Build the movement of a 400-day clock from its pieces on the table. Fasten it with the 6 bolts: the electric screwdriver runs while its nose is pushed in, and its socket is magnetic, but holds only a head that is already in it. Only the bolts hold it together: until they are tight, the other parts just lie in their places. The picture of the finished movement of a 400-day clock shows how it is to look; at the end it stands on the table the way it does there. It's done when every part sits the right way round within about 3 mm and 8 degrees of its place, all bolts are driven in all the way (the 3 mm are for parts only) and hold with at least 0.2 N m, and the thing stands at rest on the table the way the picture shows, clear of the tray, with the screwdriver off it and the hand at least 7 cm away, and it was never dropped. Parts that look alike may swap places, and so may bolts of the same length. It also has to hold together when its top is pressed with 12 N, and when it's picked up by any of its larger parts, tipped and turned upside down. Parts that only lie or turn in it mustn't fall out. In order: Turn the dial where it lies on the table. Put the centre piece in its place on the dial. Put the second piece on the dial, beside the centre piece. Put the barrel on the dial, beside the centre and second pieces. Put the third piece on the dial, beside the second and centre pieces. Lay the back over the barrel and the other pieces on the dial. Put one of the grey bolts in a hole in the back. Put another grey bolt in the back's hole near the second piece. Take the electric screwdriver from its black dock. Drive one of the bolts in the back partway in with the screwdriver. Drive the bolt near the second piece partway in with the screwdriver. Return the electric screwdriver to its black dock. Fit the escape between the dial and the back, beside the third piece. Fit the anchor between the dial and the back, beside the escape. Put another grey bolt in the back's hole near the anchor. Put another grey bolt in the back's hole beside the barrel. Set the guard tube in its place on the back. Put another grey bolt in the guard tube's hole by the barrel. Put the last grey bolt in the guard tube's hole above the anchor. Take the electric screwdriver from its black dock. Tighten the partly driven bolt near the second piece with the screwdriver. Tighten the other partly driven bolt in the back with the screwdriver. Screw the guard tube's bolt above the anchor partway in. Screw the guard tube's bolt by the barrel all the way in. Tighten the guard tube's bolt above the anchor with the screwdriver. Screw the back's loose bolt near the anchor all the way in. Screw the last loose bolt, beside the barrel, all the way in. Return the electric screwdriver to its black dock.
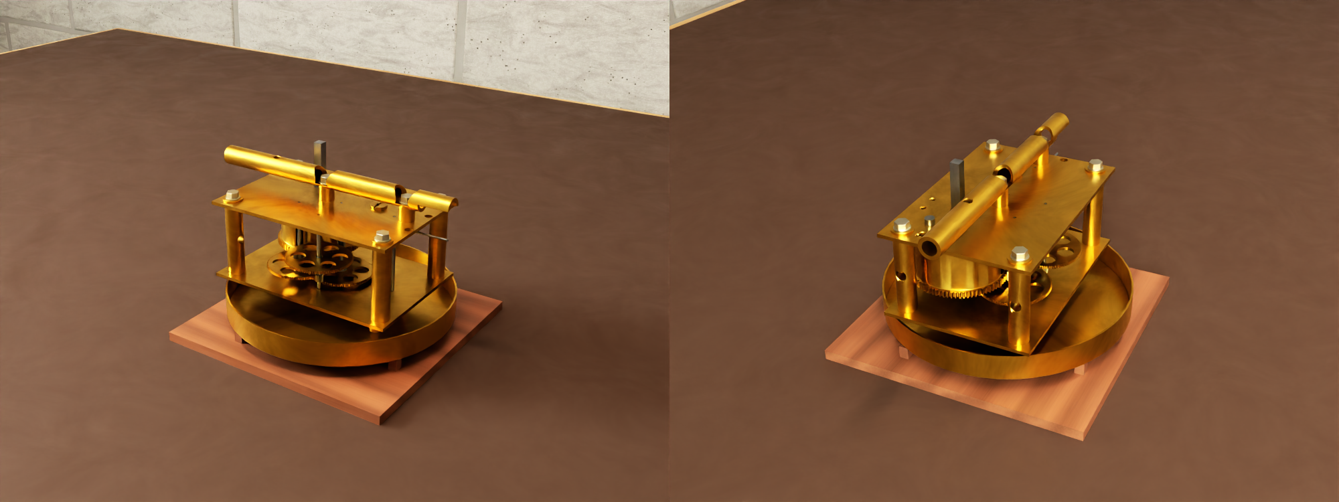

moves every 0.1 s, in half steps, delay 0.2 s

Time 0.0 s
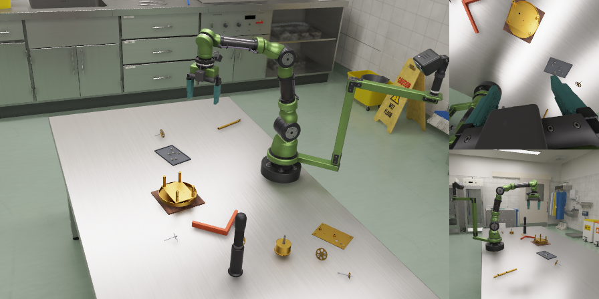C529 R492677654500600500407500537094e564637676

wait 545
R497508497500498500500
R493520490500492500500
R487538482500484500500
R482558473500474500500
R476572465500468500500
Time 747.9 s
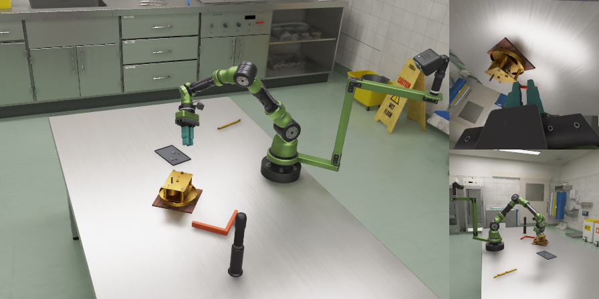C529 R478734670509576436562546563014e529654667

R463522573537462523500
R462530578537462523500
R462536578537460520500
R460544576538462518500
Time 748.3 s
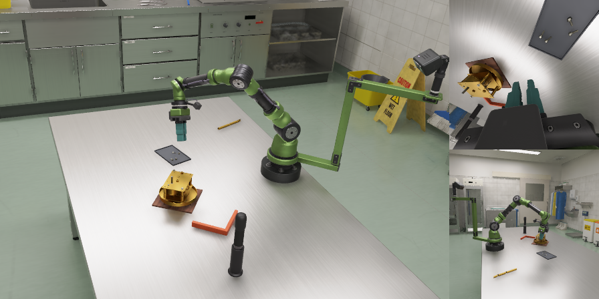C529 R470738685510592462532533589014e526657668

R457552571538464518500
R460560562532470516500e470536487
R466566551524476513500
R479560530514486509500
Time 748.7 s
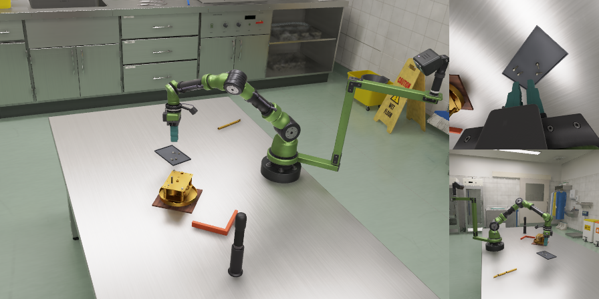C529 R461748701504600491502509600014e521662667

R491546511506496503500
R499528499
hold
hold
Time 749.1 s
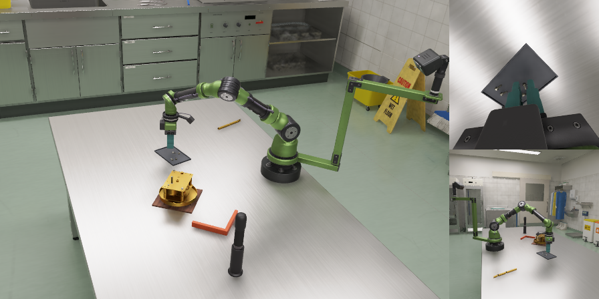C529 R457759707500600500493500600014e515669666

hold
hold
R500500500
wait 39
R500506500500496500500
R501516499500488500500
R503522497500488500500
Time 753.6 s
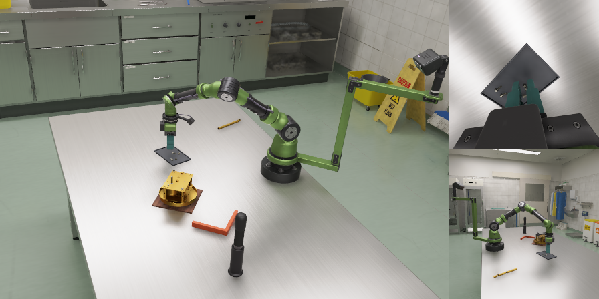C529 R457760707500600500493500600014e515670666

R501522499
R500520500500498500500
R501516501
R500510500
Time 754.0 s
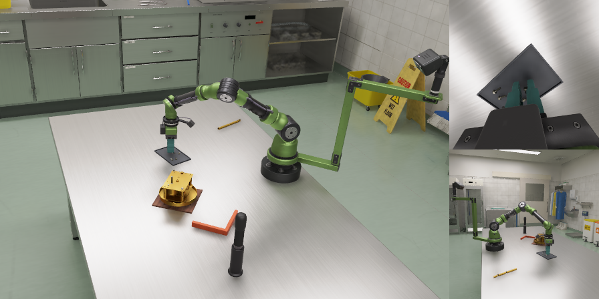C529 R458764706500600500487500599014e514671666

R500504500
hold
hold
hold
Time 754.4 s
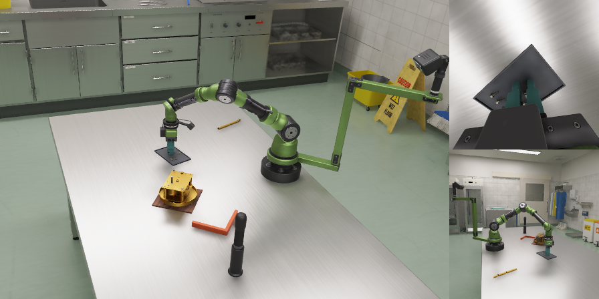C529 R458766706500600500486500599014e513672666

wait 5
R500502500
hold
hold
R500502500
hold
hold
